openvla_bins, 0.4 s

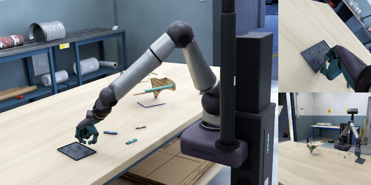R -208 212 1432, 7 96 28, -90 -6 43, 2, tips 18 34 106, 18 60 108, 6 44 74, -10 40 65, -21 39 59. Base. Camera 622, -6 -96 -28

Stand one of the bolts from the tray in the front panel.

128 130 128 128 128 128 6 128 128 128 128 128 128 128 128 128 128 128 128 128 128 128 128 128 128
